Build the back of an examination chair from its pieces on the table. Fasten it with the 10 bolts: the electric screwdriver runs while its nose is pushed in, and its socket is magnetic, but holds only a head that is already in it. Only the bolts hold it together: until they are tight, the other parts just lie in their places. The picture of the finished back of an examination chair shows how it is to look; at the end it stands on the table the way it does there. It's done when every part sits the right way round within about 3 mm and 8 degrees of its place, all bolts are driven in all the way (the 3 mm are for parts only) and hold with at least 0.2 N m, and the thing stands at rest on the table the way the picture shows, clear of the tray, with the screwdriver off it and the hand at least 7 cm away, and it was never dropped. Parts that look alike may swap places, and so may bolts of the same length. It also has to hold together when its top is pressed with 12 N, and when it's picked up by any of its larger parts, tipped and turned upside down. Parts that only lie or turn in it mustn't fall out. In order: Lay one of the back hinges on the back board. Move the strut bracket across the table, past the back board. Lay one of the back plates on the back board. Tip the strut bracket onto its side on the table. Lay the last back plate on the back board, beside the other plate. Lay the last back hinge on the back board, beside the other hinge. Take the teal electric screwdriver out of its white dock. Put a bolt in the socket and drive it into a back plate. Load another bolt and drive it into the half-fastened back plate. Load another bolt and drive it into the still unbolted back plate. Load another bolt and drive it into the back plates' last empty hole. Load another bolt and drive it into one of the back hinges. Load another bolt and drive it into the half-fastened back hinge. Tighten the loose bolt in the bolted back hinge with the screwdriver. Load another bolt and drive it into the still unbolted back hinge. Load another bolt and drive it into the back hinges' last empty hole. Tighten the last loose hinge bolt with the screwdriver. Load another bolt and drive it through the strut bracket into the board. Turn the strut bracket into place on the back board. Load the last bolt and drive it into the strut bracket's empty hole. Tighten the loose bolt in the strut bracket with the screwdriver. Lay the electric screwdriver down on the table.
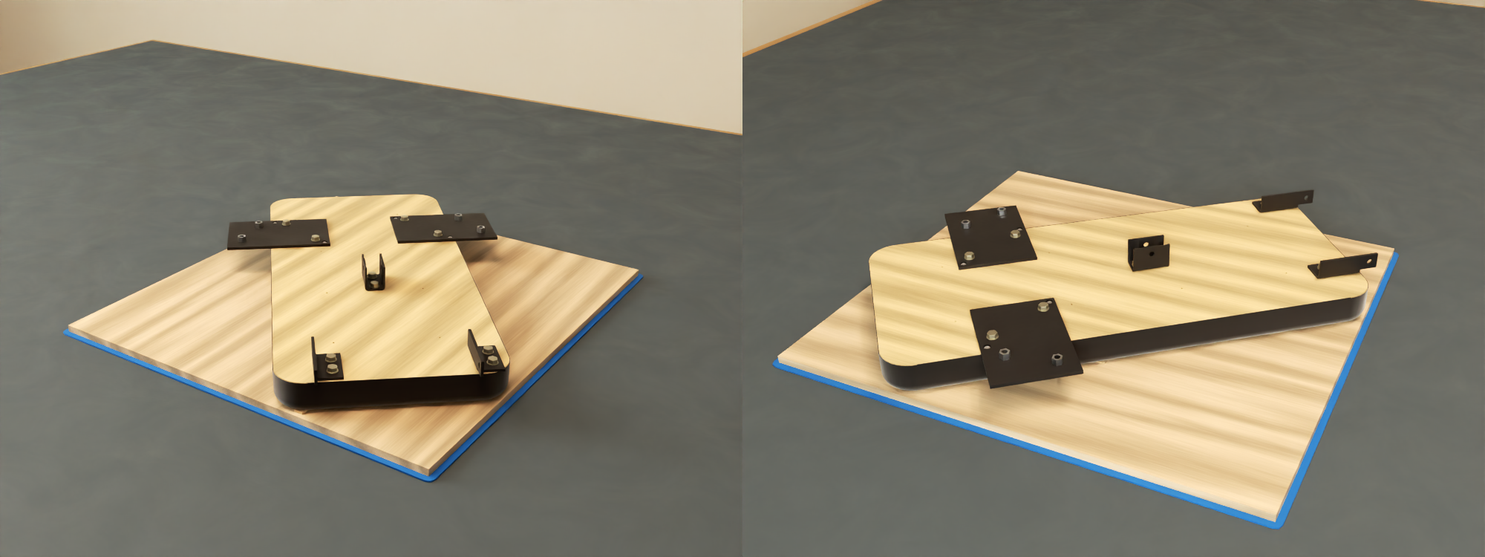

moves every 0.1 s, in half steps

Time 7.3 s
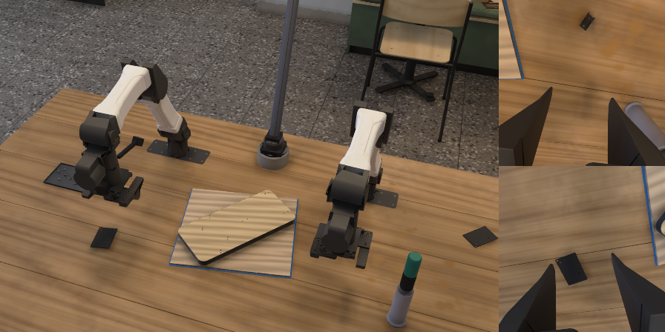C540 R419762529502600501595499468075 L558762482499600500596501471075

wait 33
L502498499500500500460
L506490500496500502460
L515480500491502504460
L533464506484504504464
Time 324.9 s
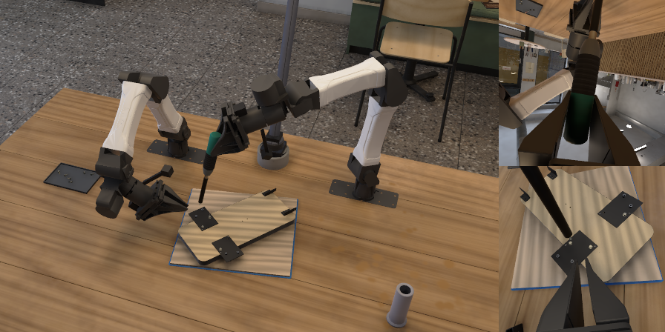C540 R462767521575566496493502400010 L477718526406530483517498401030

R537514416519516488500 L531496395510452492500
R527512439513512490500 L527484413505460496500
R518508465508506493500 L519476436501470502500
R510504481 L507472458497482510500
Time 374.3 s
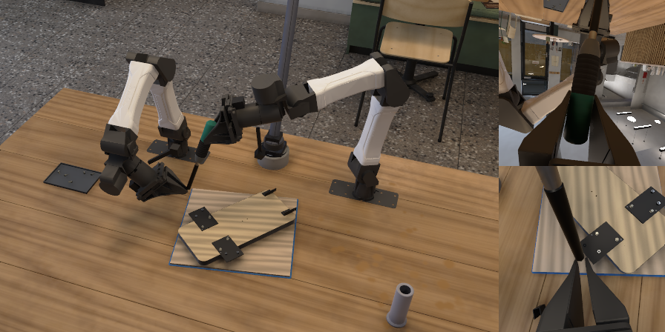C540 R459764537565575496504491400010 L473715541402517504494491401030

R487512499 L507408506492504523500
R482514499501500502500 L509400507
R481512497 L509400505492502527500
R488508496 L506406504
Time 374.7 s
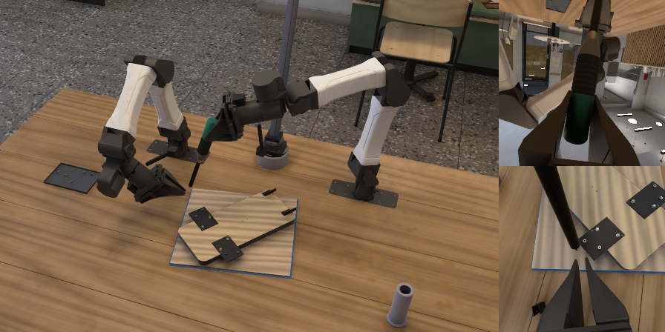C540 R457766537565576496503492400010 L474713542402518505494491401030

hold
hold
hold
hold
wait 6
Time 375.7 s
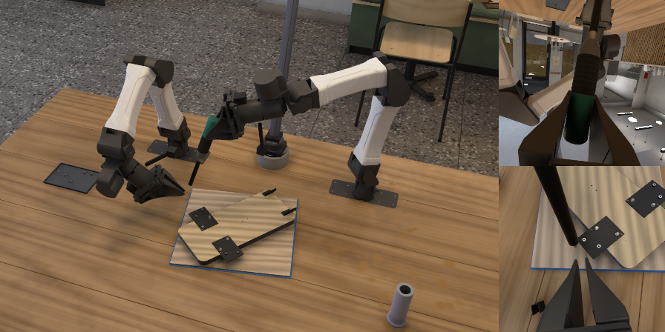C540 R457766537565575496503492400010 L474712542402517505494491401030

R498506494499498503500 L506426500494500522500
R503506492496494502500 L511440495494496517500
R517506482488488503500 L525448492497492514500
R534506471479478502500 L546450486501486513500
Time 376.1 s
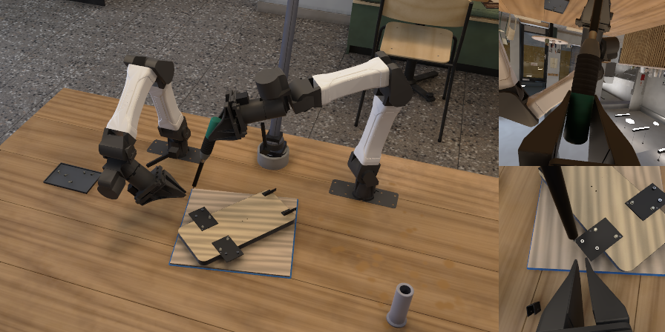C540 R459767535565576496508487401010 L477713541402519502497492400030

R554506463468468502500 L569456485503482507500
R570508459462460502500 L588466483505476502500
R583506460458454502500 L599478483506474500500
R589506464457452500500 L606488485506472500500
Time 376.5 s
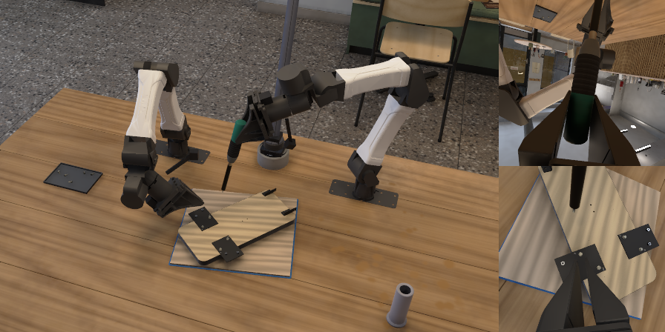C540 R473768528564576494535464413010 L495714538405528488511498401030

R596504470458452498500 L607496487506470500500
R603502473458452498500 L606500489506470498500
R613500480457452494500 L602504491506472498500
R618498487458450491500 L594506492504472500500
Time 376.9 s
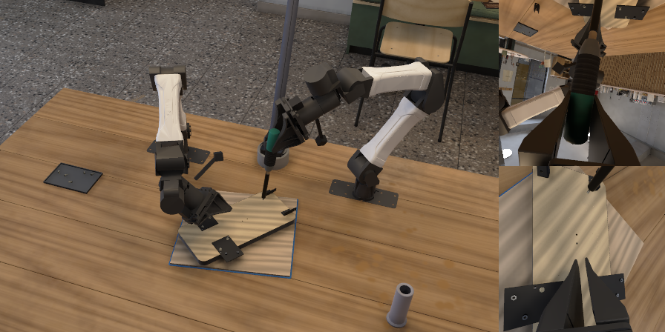C540 R493768524567574494557442442010 L516721537412540473530502405030

R621498496459450491500 L578504494503476503500
R622494502459452491500 L556496494500482504500
R617492511463456489500 L530488494
R601492515469462487500 L508484493495494515500
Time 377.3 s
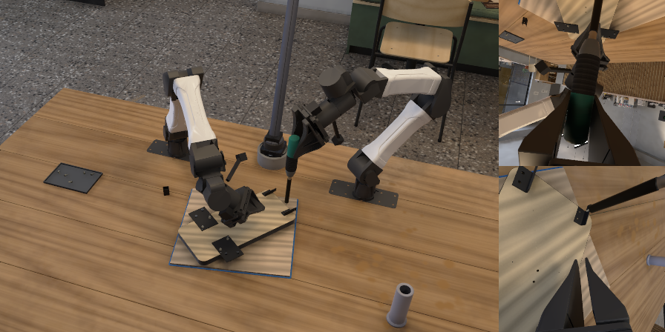C540 R515767525573569496566429478010 L527726537417545466539502408030

R574496513477472490500 L494484491
R547498509486482493500 L489486494
R525498503 L487482495
R513500499497494497500
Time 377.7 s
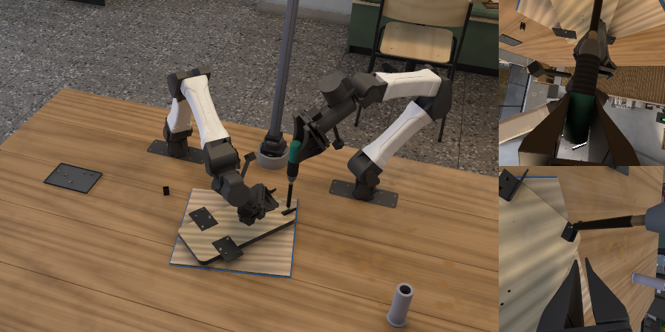C540 R523766527575566498566425490010 L528730537418545466540503408030

L486468493
R507500495 L486464493
hold
hold
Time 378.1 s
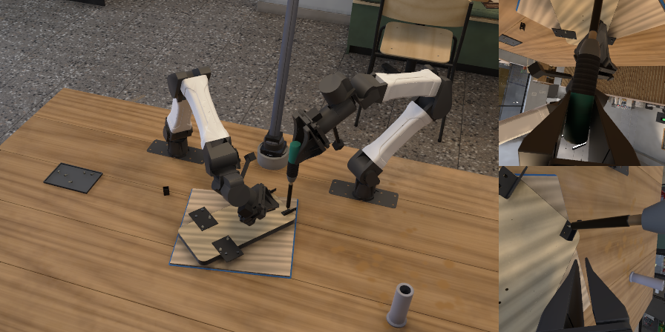C540 R523766527575566498565425491010 L528730537418545466540503408030

hold
hold
hold
hold
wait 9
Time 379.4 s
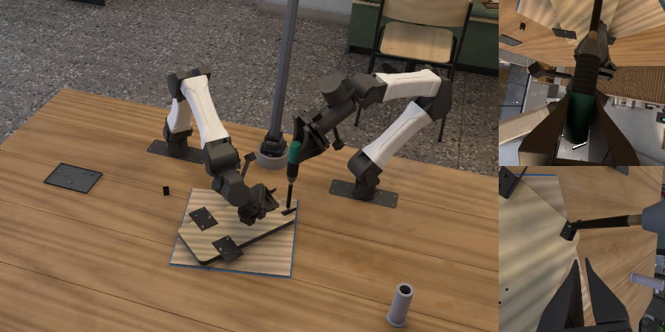C540 R523766527575566498565425491010 L528730537418545466540503408030

hold
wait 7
L489468494492500516500
L491472495491500515500
L491472495493500514500
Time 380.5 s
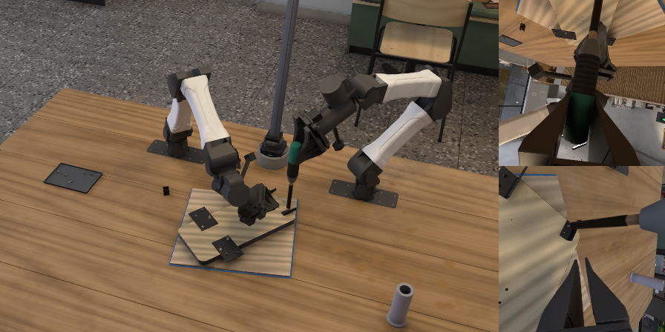C540 R523766527575566498565425491010 L528731538418545466539502408030

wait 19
L487466495
L484466493495500513500
L482468492
L483468494
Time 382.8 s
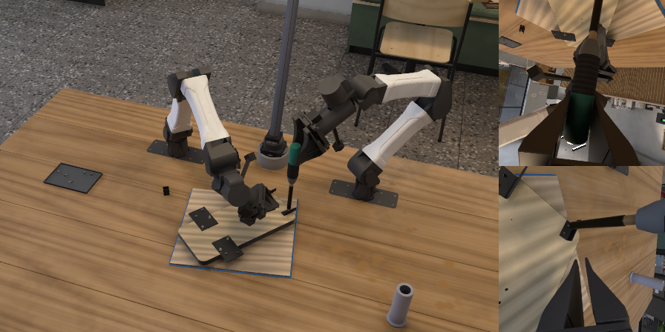C540 R523766527575566498565425491010 L528732537418546466540502408030

L485466491495498513500
L486466486
L485466489
L484466498495502513500
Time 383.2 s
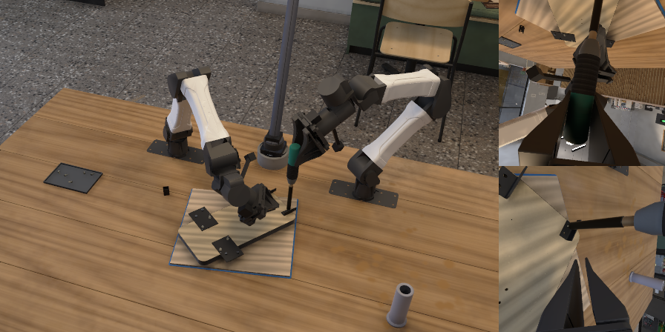C540 R523766527575566498565425491010 L528732537418546466540503408030

L482466503495504513500
hold
L485466495
L490466487495496513500
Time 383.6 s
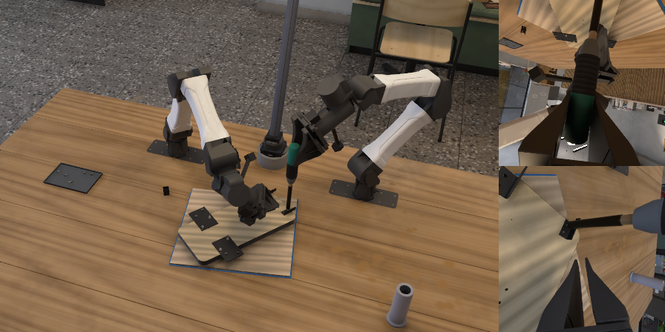C540 R523766527575566498565425491010 L527732538418547467539503408030

L491468482495494513500
hold
L486468493494498511500
L482468503494504511500
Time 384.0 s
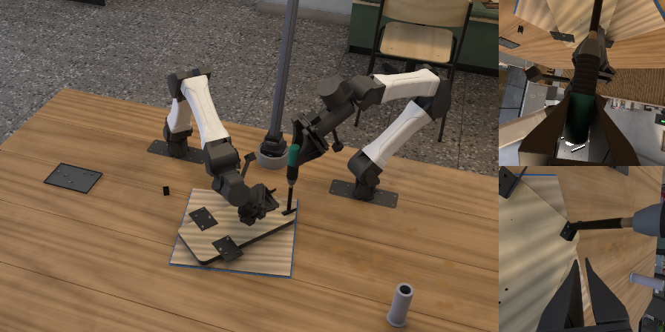C540 R523766527575566498565425491010 L527732537419547466540502408030

L481468506495504513500
L484466502495504513500
L487466495495500513500
L492472486496496510500
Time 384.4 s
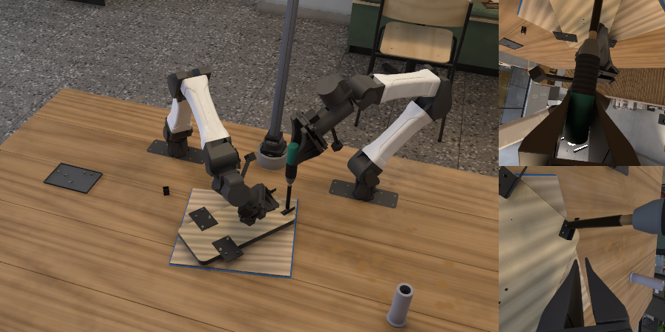C540 R523766527575566498565425491010 L527732538418547467539502408030

L493474483496494510500
hold
hold
L488472496496502510500
L487472499
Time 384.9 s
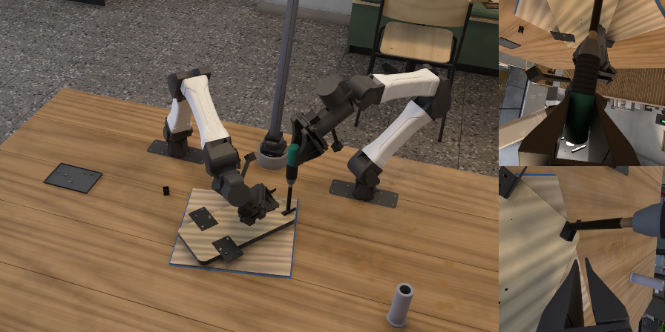C540 R523766527575566498565425491010 L527732537419547466540503408030

hold
L488470496495500513500
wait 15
L487468495
L487464495493500514500
L487462495
L488462492491500515500
hold
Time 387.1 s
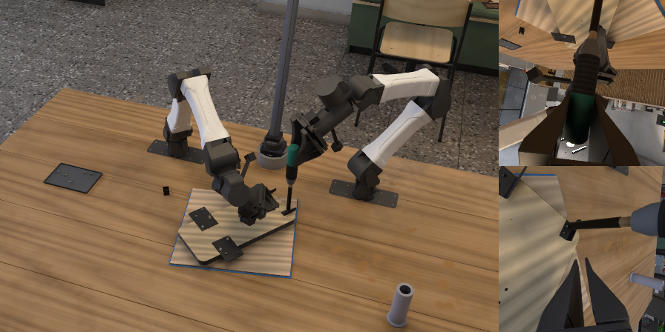C540 R523766527575566498565425491010 L527732537419548466540502408030

hold
hold
L486460493
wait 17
L486462493
L484466492495500513500
L483470490
L484470487495498513500
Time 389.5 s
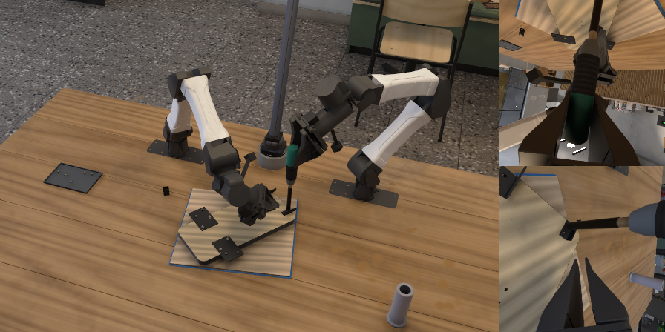C540 R523766527575566498565425491010 L527733537419548466539502408030

hold
L483468496494502511500
L480470504494504511500
L481470501495504513500
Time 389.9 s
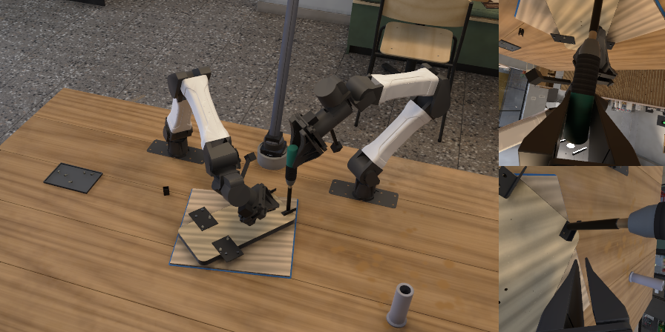C540 R523766527575566498565425491010 L526733537419548467539502408030

L483470496495502513500
L487470488496498512500
L488470486496496512500
L488470486
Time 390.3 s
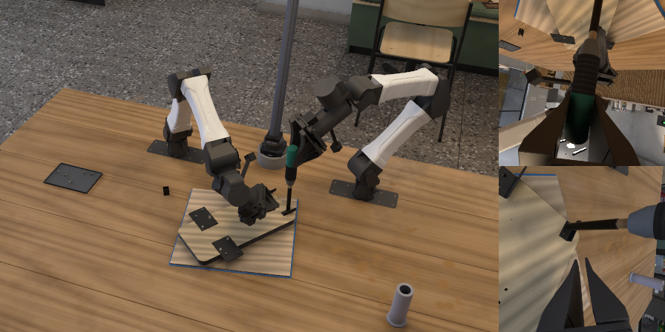C540 R523766527575566498565425491010 L526733537419548466540502408030

L485470491
L480470499494502511500
L478472505494506511500
hold
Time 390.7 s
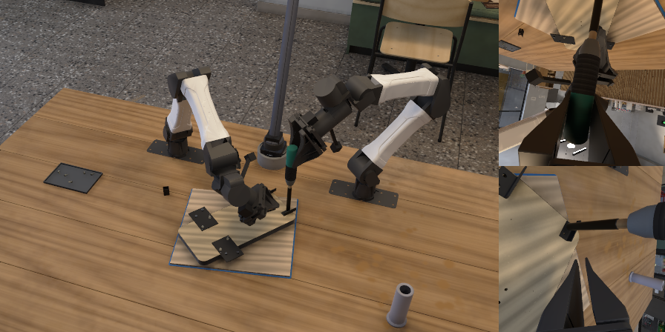C540 R523766527575566498565425491010 L526733537419548467539502408030

L481472497496502510500
L484474492496500510500
L487472488496498512500
hold
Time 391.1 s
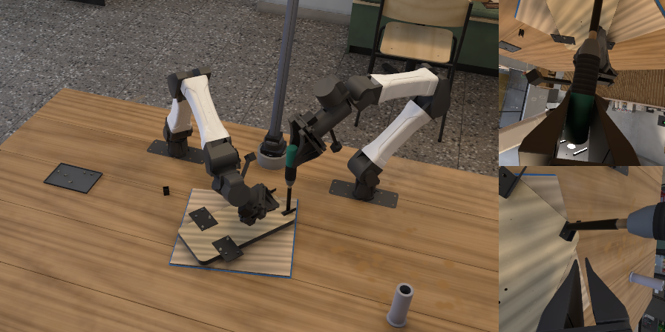C540 R523766527575566498565425491010 L526733537419549466539502408030

hold
hold
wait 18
R504504500499498498503
R498504496500500500500 L497500497500500500500
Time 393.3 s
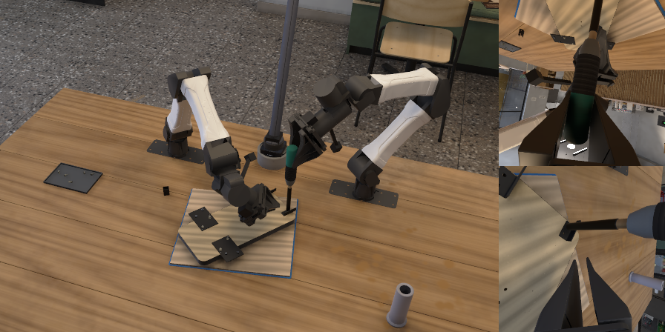C540 R523766527575566498565425491013 L526733537420549467539502408030

R489504489499504503496 L515540505507500484500
R476504484498508505500 L541580516512500467500
R455500473499516507500 L567618527520500449500
R430500461500522511500 L577630529523500441500
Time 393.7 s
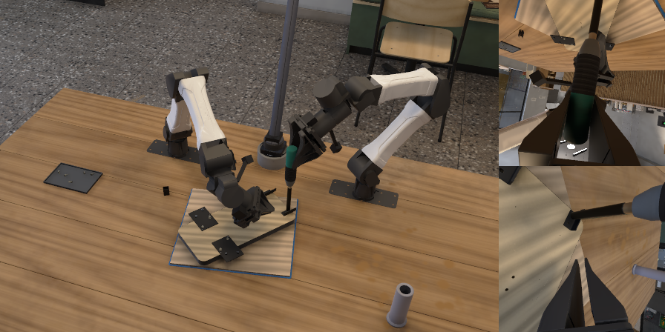C540 R518767523573568493567427487009 L526735537420551468539503408030

R410500455499528513500 L579626528
R398500451497532514500 L579624528
R391502449497534514500 L579624528
R389504455499534513500 L579624528
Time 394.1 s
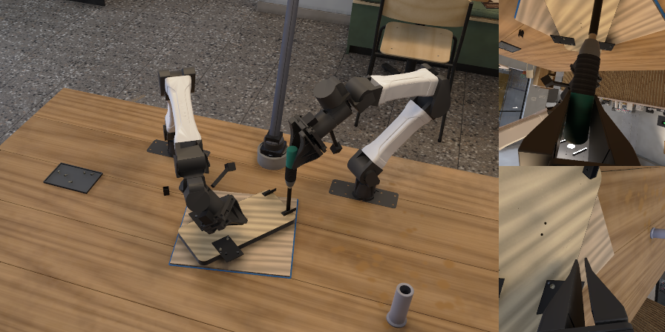C540 R498769512564574478569433473009 L526736538420551468539503408030

R387506462502534514500
R385506471502534516500 L580624528
R382506477504534516500
R384504485503534514500 L579626528
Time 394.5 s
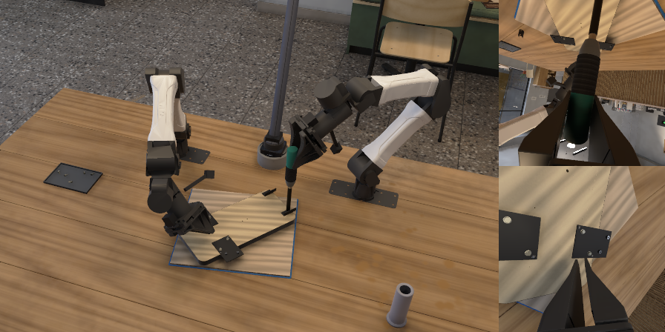C540 R476771505550580467567440457009 L527736538420551468539503408030

R382504492503534514500
R383502498506534515500
R380500503506534515500
R381502510508534514500 L564604524517500452500
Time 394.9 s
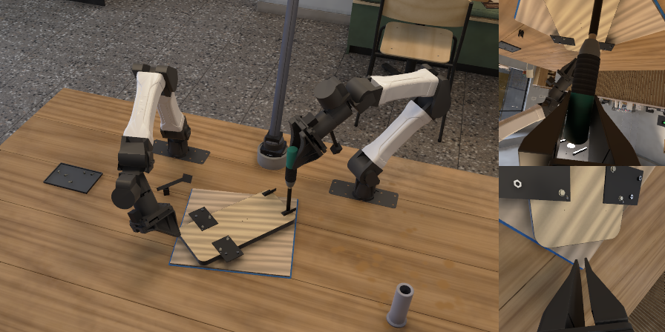C540 R453773504534585460561447441009 L526736538420550468539503408030

R384502513507534512500 L539568512511500468500
R389504519507534512500 L520532502504498483500
R389502526508534514500 L501490497498500501500
R391504534510534513500 L493476494496498506500
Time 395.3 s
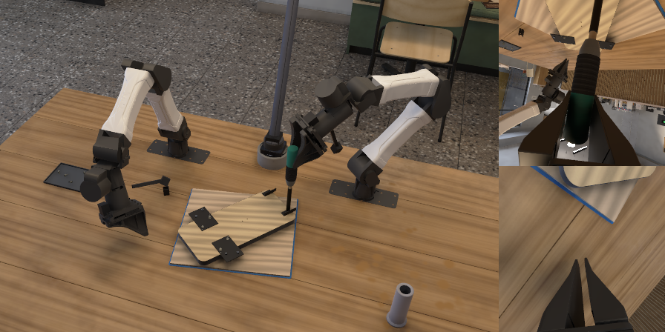C540 R431775507518589459551455426009 L526734537419548467539502408030

R391506540511534511500 L492480497496500506500
R394506547511534511500 L494480496
R396504553511534511500
R401504560513534510500
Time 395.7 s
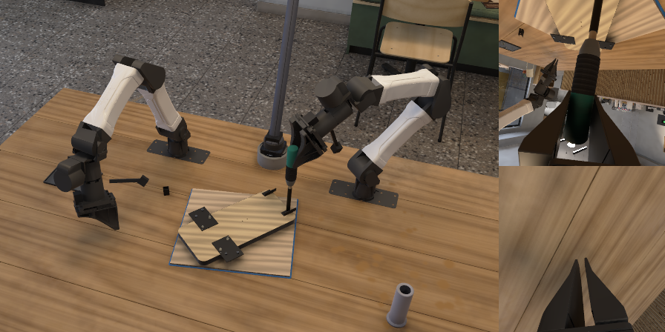C540 R410777515503593462536464414009 L526734537419548466539502408030

R405502564513534510500
R409500569513534510500
R412498575514534507500
R418500579514532507500
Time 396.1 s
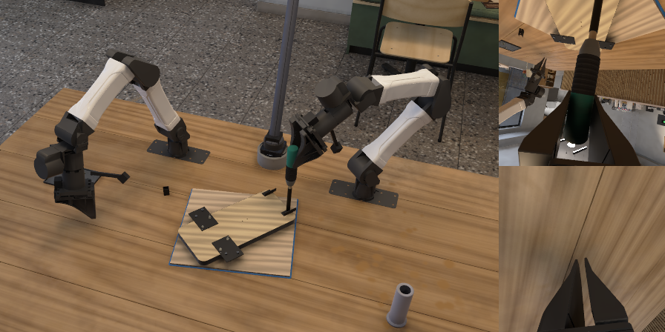C540 R391779528491595471519473405009 L526734537419548466539502408030

R422500584514532507500
R428500588514532507500
R432500593516534507500
R442500595517532504500
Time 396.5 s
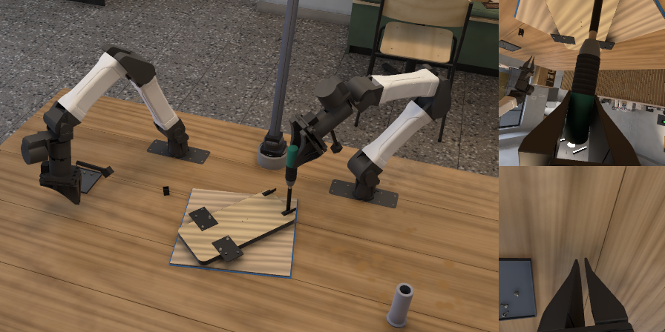C540 R376780544482597483499483402009 L526734537419548466539502408030

R446500595517532504500
R453500597516532502500
R459500601516530502500
R468500597516528502500
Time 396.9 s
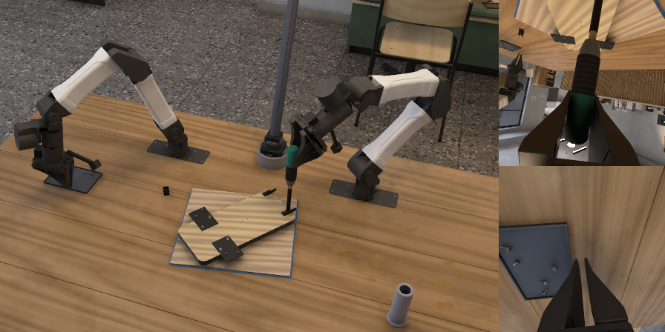C540 R366781562478597497480492402009 L526734537419548466539502408030

R478498584513524501500
R489496563509518501500
R496494538506512500500
R500494522
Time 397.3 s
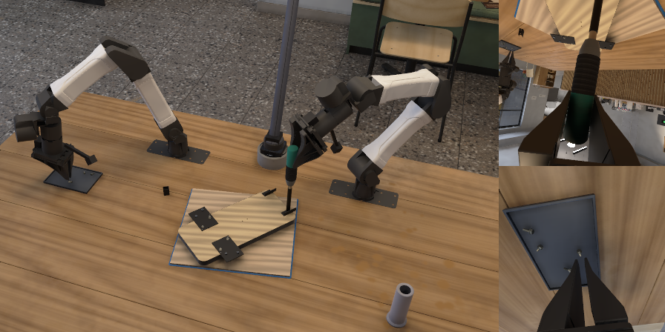C540 R364782572478598504470498404009 L526734537419548466539502408030

R501492513
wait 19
R500496506 L491480495
R499506507 L489466494496500510500
R499516507503502501500 L487448495493500516500
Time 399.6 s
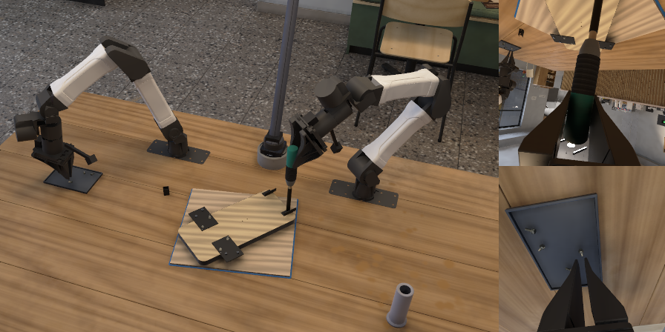C540 R363782572479598504470498405009 L526733537419548466539502408030

R498526505 L487432495
R496532506502504499500 L484414493493500516500
R499532507 L471400492492500523500
R500526506 L452402489490498528500
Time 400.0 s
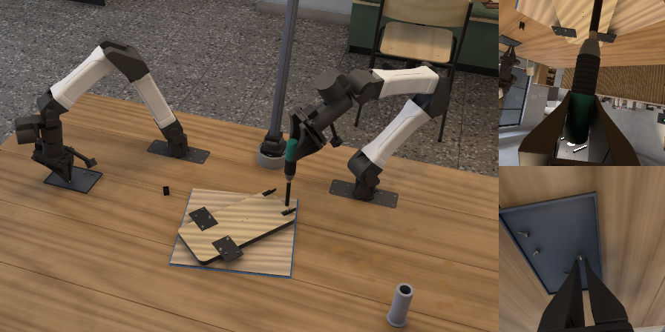C540 R363785572478597504469497405009 L525726536418546466539502408030

L426408487491498530500
R500514506 L406408486491498532500
L394404489491498536500
L387400494492496540500
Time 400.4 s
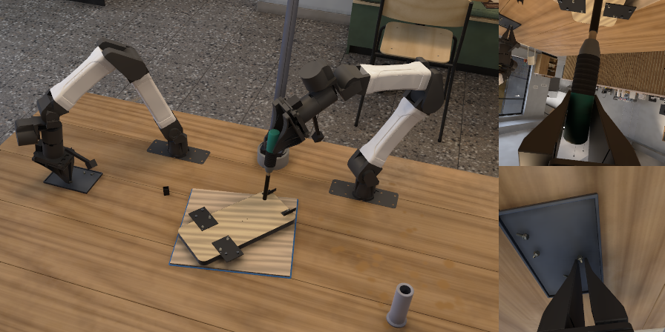C540 R363786572478597504469497405009 L511718535415538464540503408030

L384400502494496543500
L380404508497498545500
L384408517498498544500
L390410521500498541500
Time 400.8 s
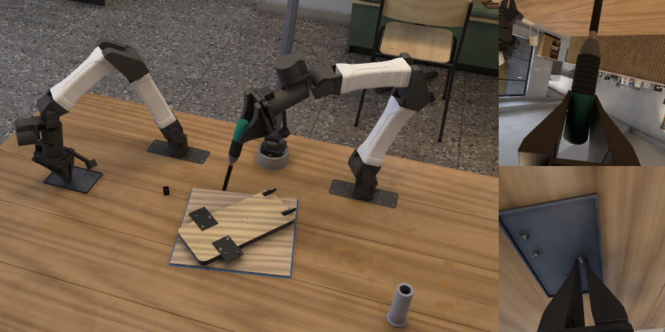C540 R363786572478597504469497405009 L490711536411525463540508409030

L405414526501498540500
L423422523501498539500
L448428515500498532500
L468432507
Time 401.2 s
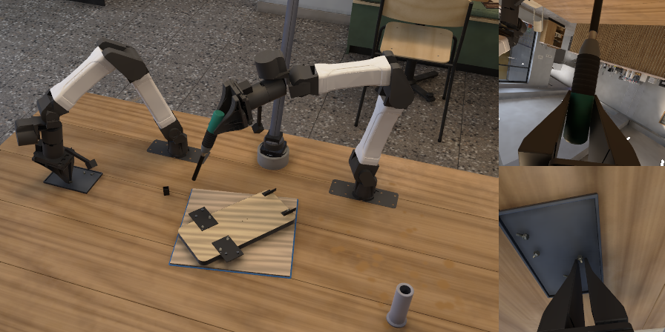C540 R363786572478597504469497405009 L476708541409517463539513409030

L481432501500498526500
L487434501
hold
hold
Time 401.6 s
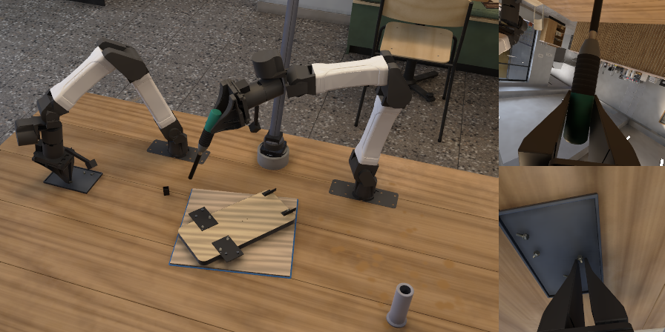C540 R363786572478597504469497405009 L475707541409516463539513409030

L491438499
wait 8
R500514506502502499491
hold
hold
hold
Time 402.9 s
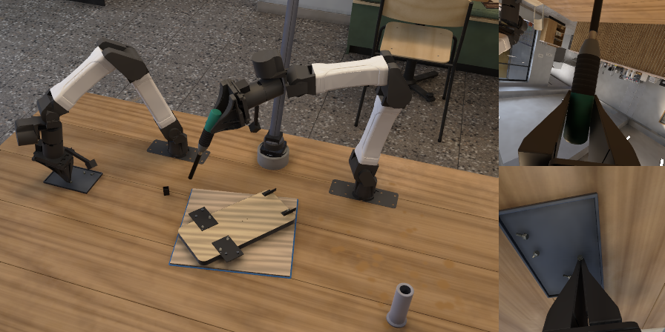C540 R363786572478597504469497405001 L475707541409516463539513409030

hold
hold
R502514506
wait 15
R502506504 L493440499
R502480495498500501500 L495448498500498522500
R507458486494500500500 L495456498499498520500
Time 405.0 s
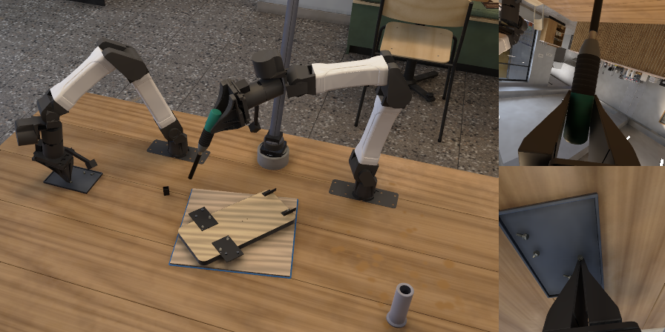C540 R363785571478598504470497405001 L475707541409516463539513409030

R519450473489500500500 L492466497499498518500
R532454452483500500500 L488476496
R546466427473500498500 L484478498
R563478416469500493500 L482478499
